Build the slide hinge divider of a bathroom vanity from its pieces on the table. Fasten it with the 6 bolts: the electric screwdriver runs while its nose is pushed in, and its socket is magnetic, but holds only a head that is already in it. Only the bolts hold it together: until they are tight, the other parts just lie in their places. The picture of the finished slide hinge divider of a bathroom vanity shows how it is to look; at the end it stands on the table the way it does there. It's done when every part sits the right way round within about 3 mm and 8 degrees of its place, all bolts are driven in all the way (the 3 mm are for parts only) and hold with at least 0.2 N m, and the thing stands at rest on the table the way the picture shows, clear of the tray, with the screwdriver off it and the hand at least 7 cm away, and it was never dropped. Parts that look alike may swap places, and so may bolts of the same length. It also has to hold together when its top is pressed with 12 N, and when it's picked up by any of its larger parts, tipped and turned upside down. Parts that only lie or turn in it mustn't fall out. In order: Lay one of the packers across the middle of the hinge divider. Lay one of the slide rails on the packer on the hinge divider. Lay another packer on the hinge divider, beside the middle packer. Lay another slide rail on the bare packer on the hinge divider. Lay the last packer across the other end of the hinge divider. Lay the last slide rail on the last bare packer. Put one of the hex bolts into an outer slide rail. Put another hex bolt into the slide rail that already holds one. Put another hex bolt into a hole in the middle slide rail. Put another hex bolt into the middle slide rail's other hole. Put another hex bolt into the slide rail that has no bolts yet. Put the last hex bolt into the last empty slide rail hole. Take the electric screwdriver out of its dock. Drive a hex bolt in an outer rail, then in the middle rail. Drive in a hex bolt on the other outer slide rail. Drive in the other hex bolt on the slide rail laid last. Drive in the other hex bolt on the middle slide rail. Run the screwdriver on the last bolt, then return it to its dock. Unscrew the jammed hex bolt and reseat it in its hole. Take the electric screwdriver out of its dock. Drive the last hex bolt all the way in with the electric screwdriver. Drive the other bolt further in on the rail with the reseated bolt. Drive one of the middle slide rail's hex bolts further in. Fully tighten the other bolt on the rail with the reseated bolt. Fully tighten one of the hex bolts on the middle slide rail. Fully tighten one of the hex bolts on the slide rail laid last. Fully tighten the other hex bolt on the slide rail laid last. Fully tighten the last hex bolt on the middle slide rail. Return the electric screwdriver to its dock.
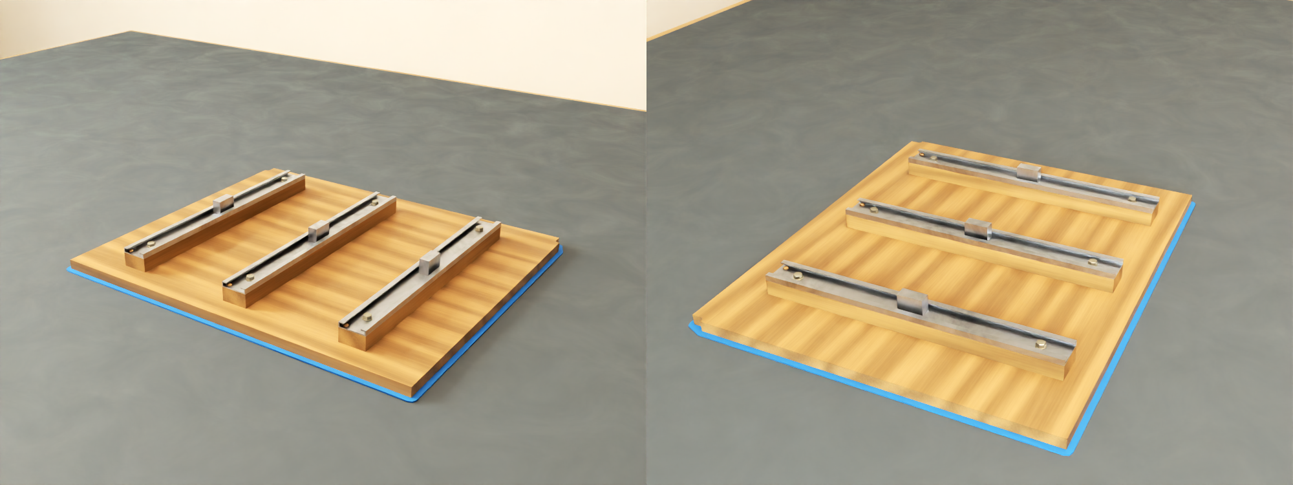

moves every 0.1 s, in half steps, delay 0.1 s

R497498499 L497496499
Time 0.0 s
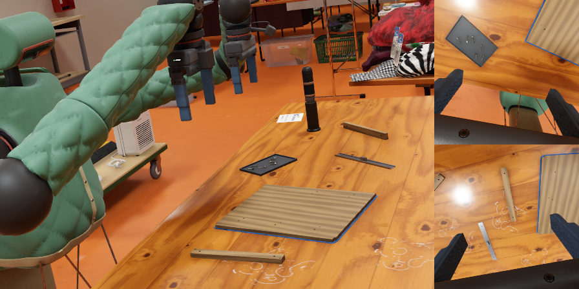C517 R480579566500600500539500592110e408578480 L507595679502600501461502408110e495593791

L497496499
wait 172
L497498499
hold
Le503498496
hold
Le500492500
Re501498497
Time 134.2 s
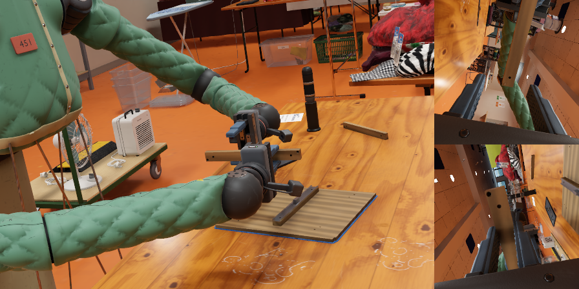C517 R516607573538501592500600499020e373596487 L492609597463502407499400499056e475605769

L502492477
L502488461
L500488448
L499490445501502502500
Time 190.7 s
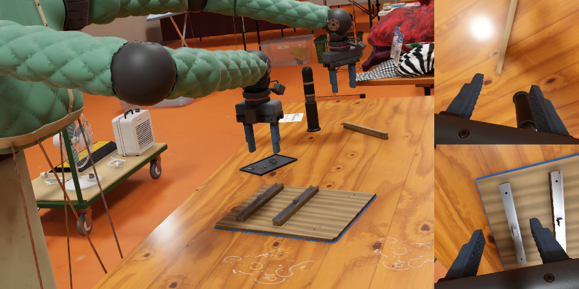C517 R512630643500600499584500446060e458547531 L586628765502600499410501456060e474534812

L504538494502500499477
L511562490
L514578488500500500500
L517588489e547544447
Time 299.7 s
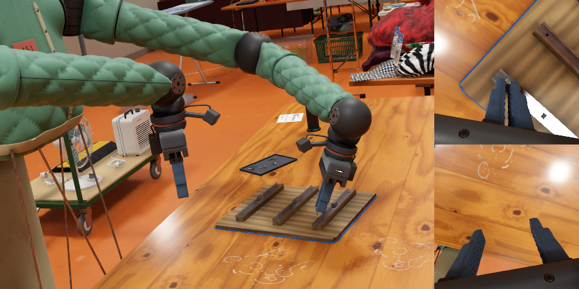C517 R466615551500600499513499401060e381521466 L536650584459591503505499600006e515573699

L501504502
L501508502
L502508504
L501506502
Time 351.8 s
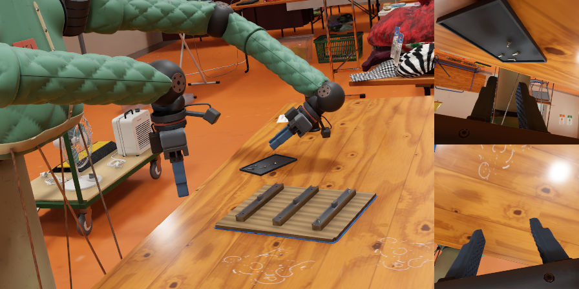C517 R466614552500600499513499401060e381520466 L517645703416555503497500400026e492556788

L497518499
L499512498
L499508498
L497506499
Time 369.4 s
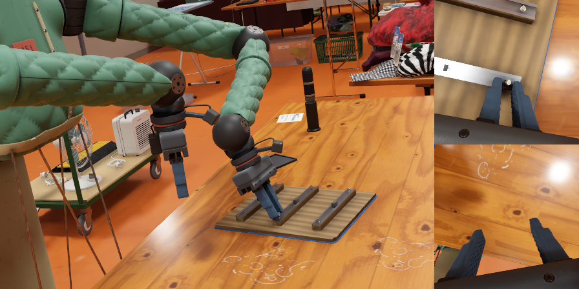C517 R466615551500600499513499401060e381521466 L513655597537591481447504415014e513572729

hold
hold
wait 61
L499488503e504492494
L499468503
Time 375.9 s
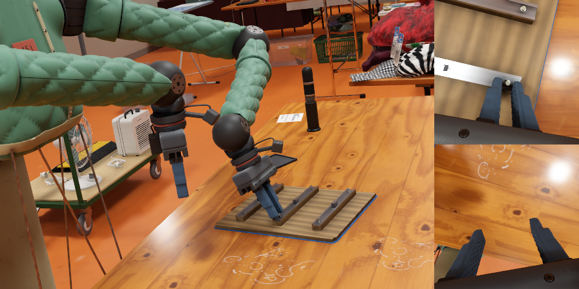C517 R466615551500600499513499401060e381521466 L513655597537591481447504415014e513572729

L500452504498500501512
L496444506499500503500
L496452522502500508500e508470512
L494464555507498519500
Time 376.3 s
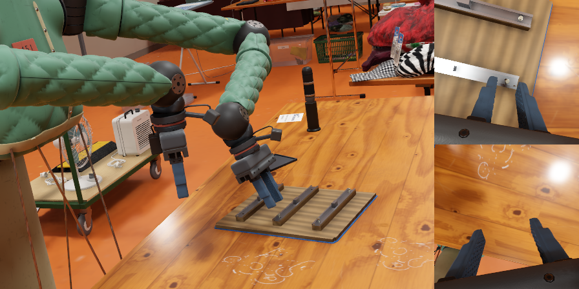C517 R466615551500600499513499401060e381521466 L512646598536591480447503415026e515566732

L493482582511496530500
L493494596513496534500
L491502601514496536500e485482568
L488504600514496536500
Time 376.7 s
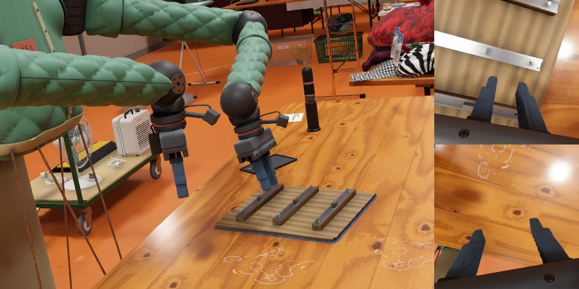C517 R466614551500600499513499401060e381521466 L511642612519597487449499414026e513562743

L488500600514496536500
L486500601514496536500
L489500602515496535500e479486556
L489502602515496535500
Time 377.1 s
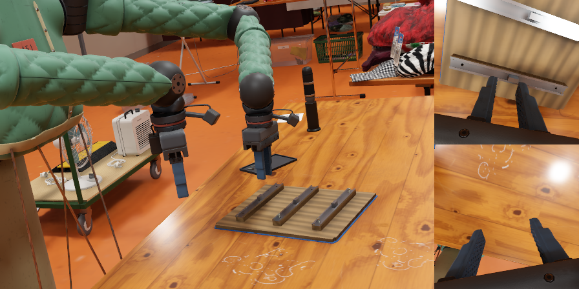C517 R466615551500600499513499401060e381520466 L508643636491600499452495412026e508557762

L490502599515494535500
L488502600517494534500
L492500598517496534500
L492500598517496534500e486494530
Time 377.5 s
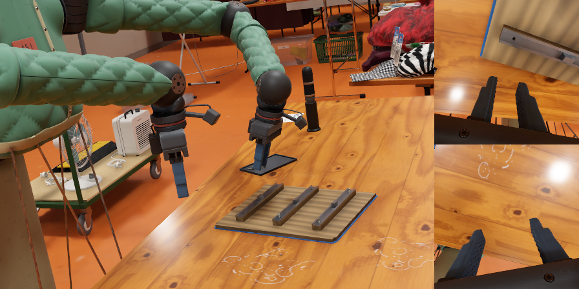C517 R466614552500600499513499401060e381520466 L506643655470595508457494410026e504556771

L493500596517496534500
L492496594519498533500
L491494597519498533500
L489494598519498533500
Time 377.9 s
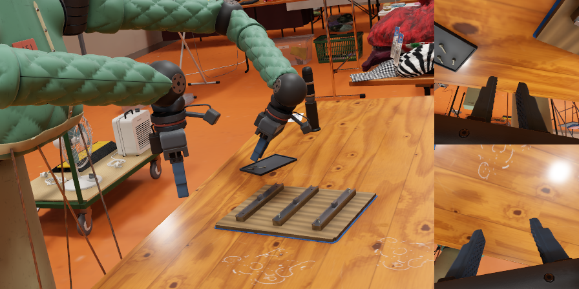C517 R466614552500600499513499401060e381521466 L504643678445581519461495408026e498554781

L490494599519498533500e489498517
L494498593519498533500
L496506585517498529500
L496524567514500524500
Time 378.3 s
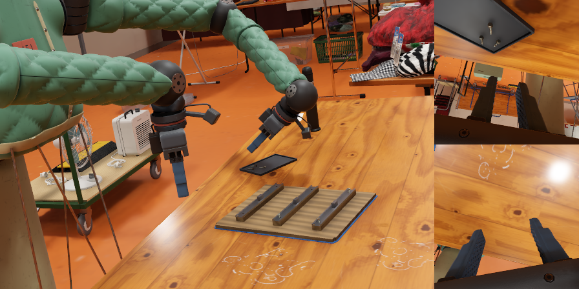C517 R466614552500600499513499401060e381521466 L503642699427562528464499407026e494554787

L497534542510500515500
L496534518506500508500
L496522502
L496516497
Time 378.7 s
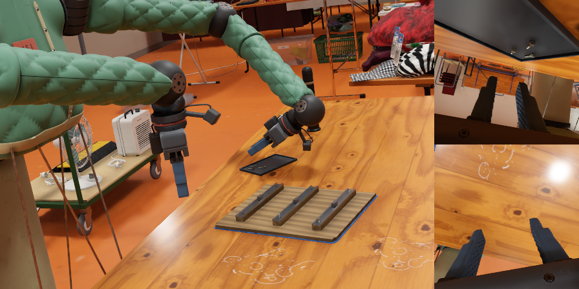C517 R466614552500600499513499401060e381521466 L503648706421553531464500407026e494557786

L497512499
L498510501
L498506501
hold
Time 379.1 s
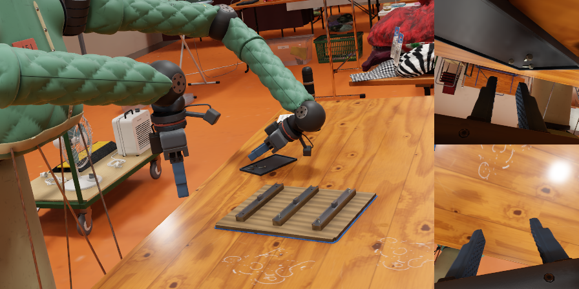C517 R466614552500600499513499401060e381521466 L503652707421553531464501407026e494559784

hold
hold
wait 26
L497498499500500500489
L499502498500498500500
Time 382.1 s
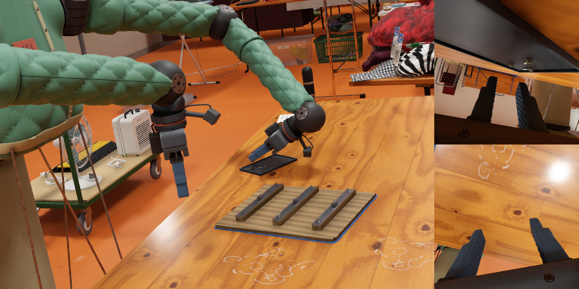C517 R466614552500600499513499401060e381521466 L503652706421553531464501407026e494559784

L500506500
L500508500500498500500
L500508500
L500508500
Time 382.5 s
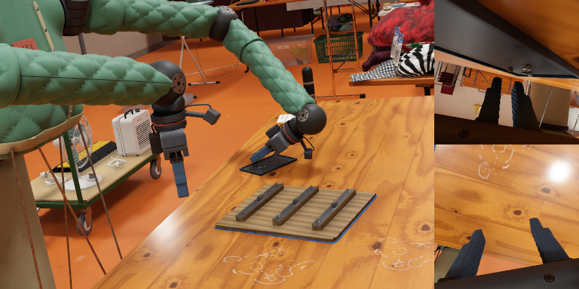C517 R466614552500600499513499401060e381521466 L503654706420553530465501406015e494560784

L500508500e511504483
L500508500
L499506498
L497506499
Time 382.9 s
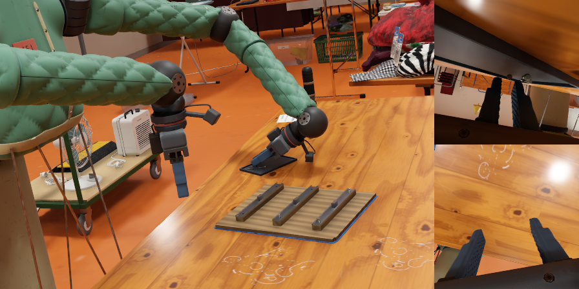C517 R466614552500600499513499401060e381521466 L503656706420553530465501406015e495560783

L497504499
L496502502
L496502502
L498502501
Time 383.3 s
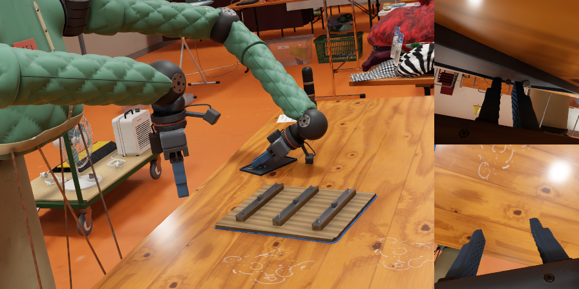C517 R466614552500600499513499401060e381521466 L503658707420553530465501406015e495560782

L497496499
hold
hold
hold
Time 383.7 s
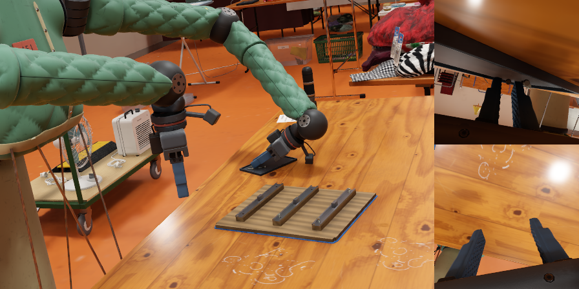C517 R466615552500600499513499401060e381521466 L503658706420553530465501406015e495560782

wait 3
L499498498
L499500498500500500485
hold
hold
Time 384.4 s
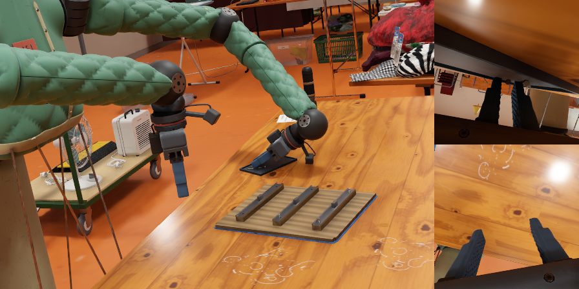C517 R466614552500600499513499401060e381521466 L503658706420553530465501406015e495561782

hold
hold
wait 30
L497492499
L498472501
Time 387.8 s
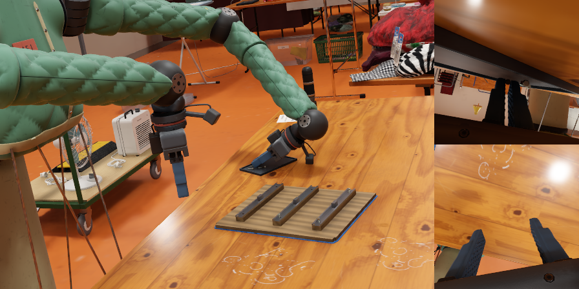C517 R466614552500600499513499401060e381521466 L503658706420552530465501406006e495561782

L499448498497500495500
L502436490492500484500
L504434478486500476500
L510446461484502472500
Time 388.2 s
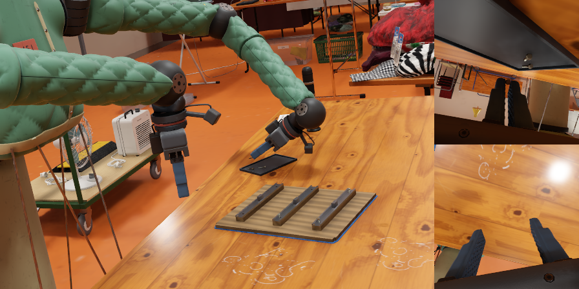C517 R466614552500600499513499401060e381521466 L504649706423558528465500406006e493556787

L517464446483502471500
L525478434482502469500e515488486
L529488429481502467500
L528494432481502467500
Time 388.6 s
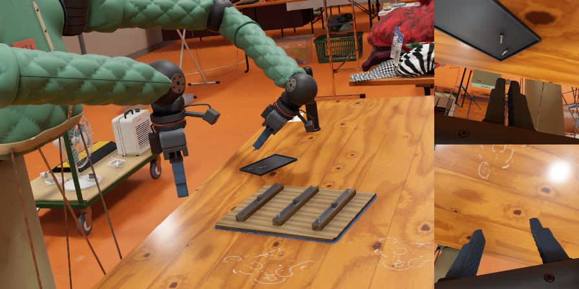C517 R466614552500600499513499401060e381521466 L508642695438576521463496407006e493551789

L528496432481502467500
L526496433481502467500
L528494432483504466500
L530492431483504466500
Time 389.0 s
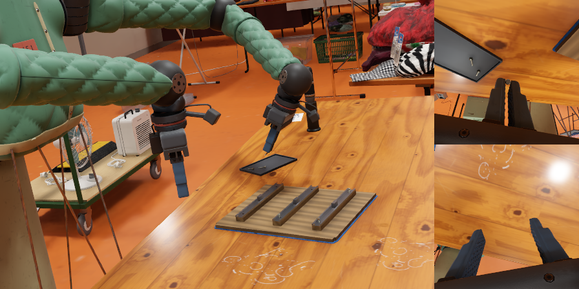C517 R466614552500600499513499401060e381521466 L515642679461592509459492409006e496551786

L529492429483504466500e520502469
L528490432485504465500
L530488431485504465500
L529490429485504465500
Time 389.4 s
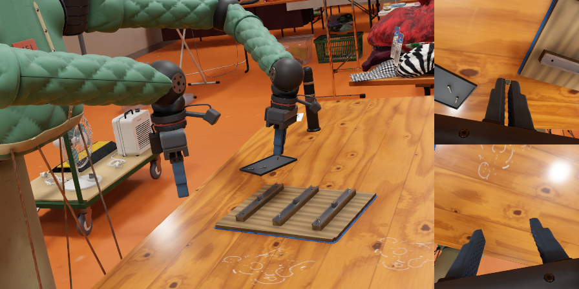C517 R466614552500600499513499401060e381521466 L523641663486599499454492411006e499551781

L527490430485504465500
L527490430486504464500
L525492431487504466500
L526496433487504466500e521516458
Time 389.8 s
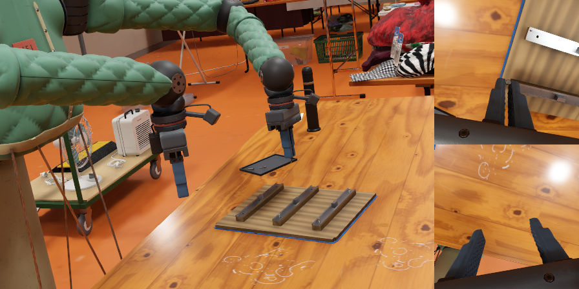C517 R466614552500600499513499401060e381521466 L529639650508599489450494413006e501553777

L526504437487504466500
L523520448489504470500
L516534465493502477500
L508536485495500487500
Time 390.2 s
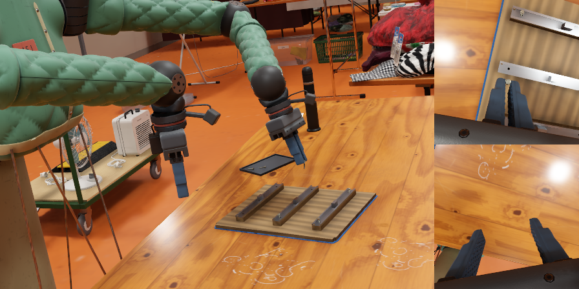C517 R466614552500600499513499401060e381521466 L535641636530593480447499415006e504557770

L501530497
L497518504499500498500
L496512502
L496510502
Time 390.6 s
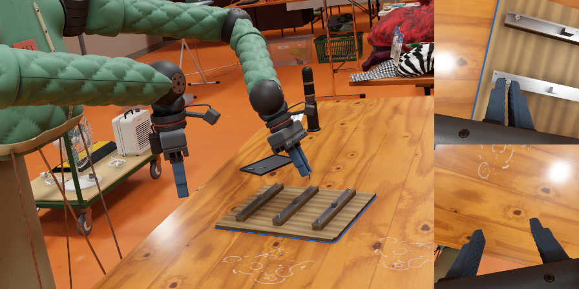C517 R466614552500600499513499401060e381521466 L536648634535591478446500416006e504561768

L498508501
hold
hold
hold
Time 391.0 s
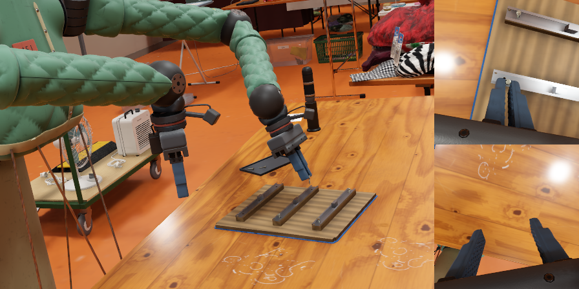C517 R466614552500600499513499401060e381521466 L536649634535591478446500416006e504562767

hold
hold
L498498501
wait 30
L501502502
L501506502
L501510502e506502486
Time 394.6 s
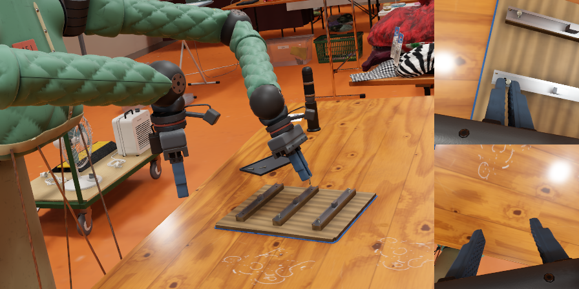C517 R466614552500600499513499401060e381521466 L536650634535591478446500416006e504562767

L500510500
L498506501
L498504501
L498502501
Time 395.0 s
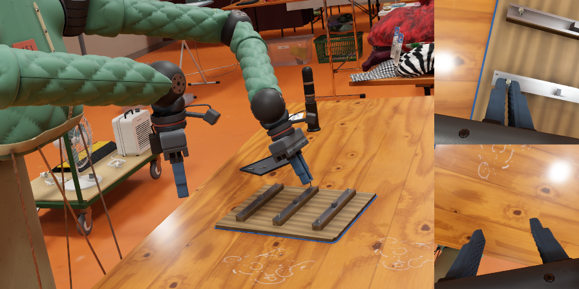C517 R466615552500600499513499401060e381521466 L537653634535591478446500416006e504563767

L498502501
L498502501
L498504501
hold
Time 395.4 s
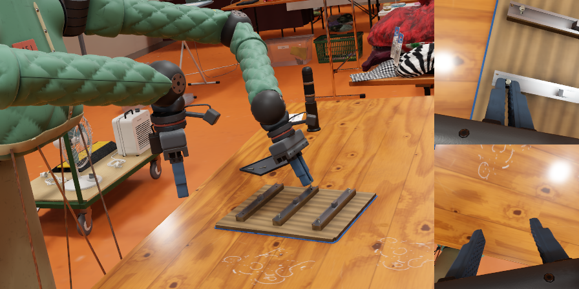C517 R466614552500600499513499401060e381521466 L537654634535591478446500416006e504563767

L498502501
L498502501
L498502501500500500514
L497500499500500500508
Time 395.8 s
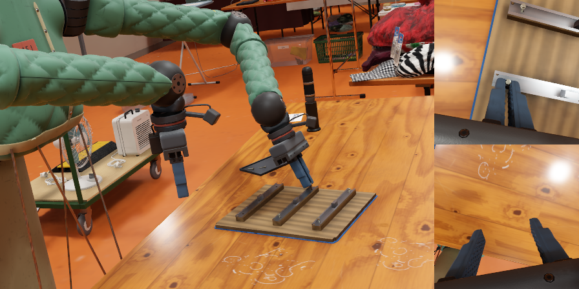C517 R466614552500600499513499401060e381521466 L537655634535591478446500416006e504564767

hold
L498498501
hold
hold
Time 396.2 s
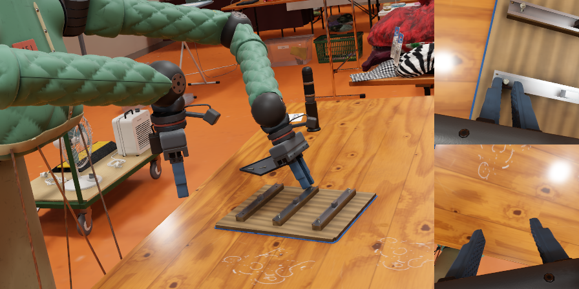C517 R466614552500600499513499401060e381521466 L537655634535591478446500416014e504564766

hold
hold
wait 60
L497482499
L496462500500500500512
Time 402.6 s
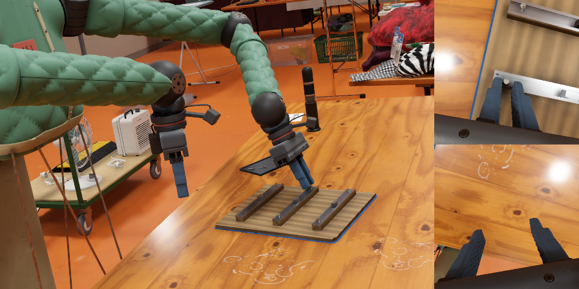C517 R466614552500600499513499401060e381521466 L537655634535591478446500416014e504564766

L495448503
L496446509502500504500
L490460525505498513500
L482474543508496525500e502470513
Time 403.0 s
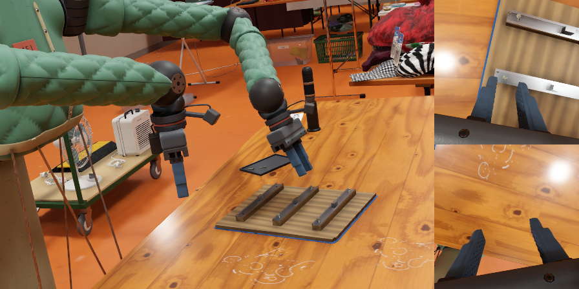C517 R466614552500600499513499401060e381521466 L535644636531593480447499415026e504559770

L476486555510496533500
L475494557511496535500
L474502558513496534500
L474504558514496536500
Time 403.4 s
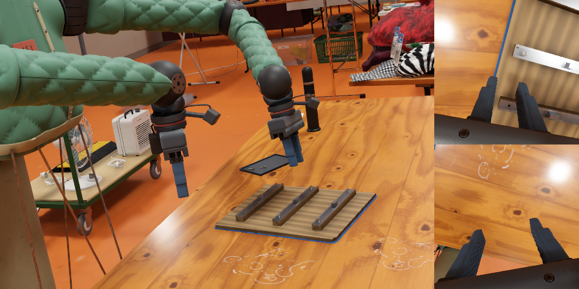C517 R466614552500600499513499401060e381521466 L530643648509599488450494413026e502554775

L475502557514496536500
L475500557515494533500
L475498557515494533500
L475498557515496535500e502496499
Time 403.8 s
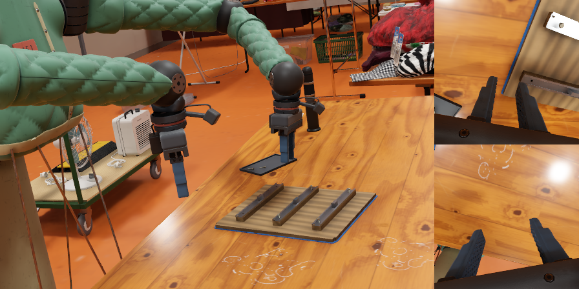C517 R466614552500600499513499401060e381521466 L525644659487599497455491411026e500553778

L476498555515496533500
L477498557516496532500
L475498557517496534500
L476496555516496532500
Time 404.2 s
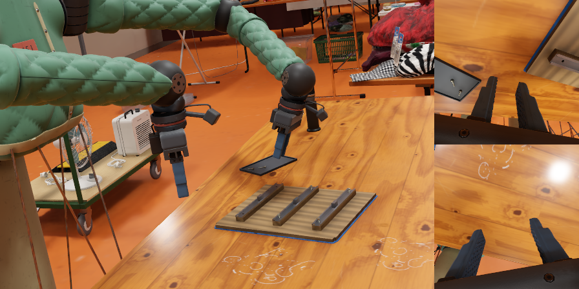C517 R466614552500600499513499401060e381521466 L520643673461592508461491409026e499552781

L474498556516496532500
L474496558517498534500
L475496557519498533500e505506488
L475496557518498531500
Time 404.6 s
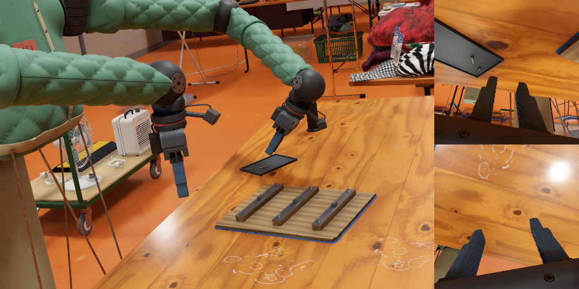C517 R466614552500600499513499401060e381521466 L514643685440578517465494407026e498553782

L477498557520498530500
L478502554520498530500
L481512546517498529500
L484526539514500524500
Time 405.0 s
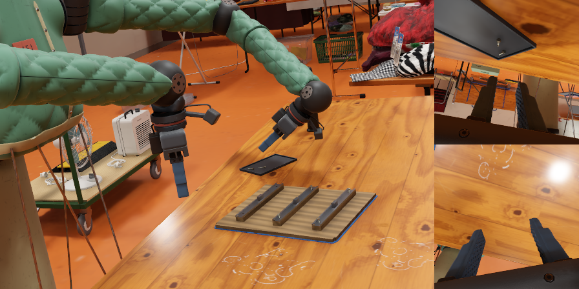C517 R466614552500600499513499401060e381521466 L510643696426562525467498406026e497554782

L489530526510500515500
L494526510
L494522501
L496514500
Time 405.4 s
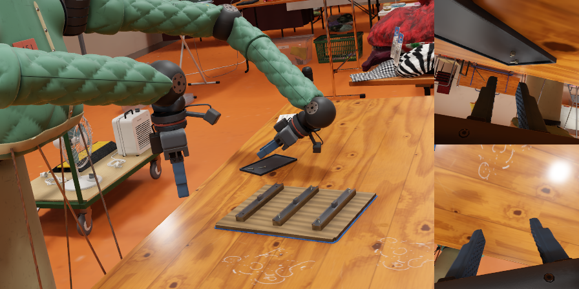C517 R466614552500600499513499401060e381521466 L509649700420553528468501405026e497558780

L497510499
L499508498
L497506499
L498500501
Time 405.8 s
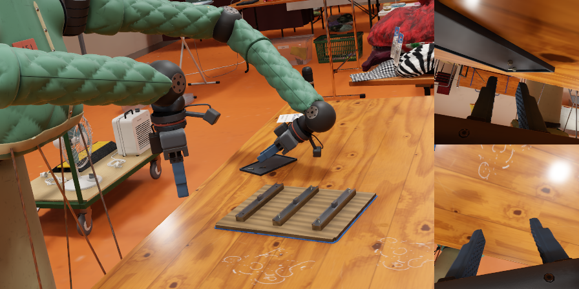C517 R466614552500600499513499401060e381521466 L509652700420553528467501405026e498560779

hold
hold
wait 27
L497498499501500502489
L500502500e511504481
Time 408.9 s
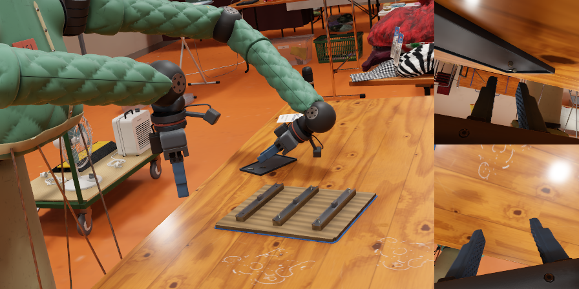C517 R466614552500600499513499401060e381521466 L509652700420553528467501405026e498560779

L503508501
L503508501
L502508499
L500508500
